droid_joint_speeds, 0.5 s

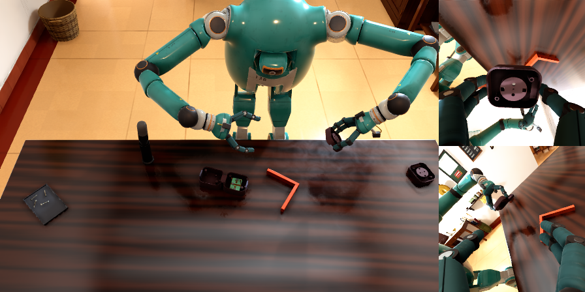R joints 58 68 -36 102 -44 52 -120, 491 -100 965, 2 95 -33, 77 -22 -59, 95, tips 0 -56 145, 12 55 147, -12 55 147. L joints 70 87 -53 107 -51 59 9, 465 209 920, 1 -69 -73, 96 -19 19, 81, tips 0 52 145, 12 -46 147, -12 -46 147. Torso joints 425. Base. Camera 1345 -216 1935, -64 0 -77, -1 100 1

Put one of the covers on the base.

[-0.23, -0.23, 0.14, 0.14, 0.07, -0.16, -0.28, 0.25, 0.000, 0.000, 0.000, 0.000, 0.000, 0.000, 0.000, 0.000, 0.000, -0.41, -0.43, 0.39, 0.08, 0.41, -0.39, -1.10, 0.47, 0.000, 0.000, 0.000, 0.000, 0.000, 0.000, 0.000, 0.000, 0.000, 0.001, 0.000, 0.000, 0.000]
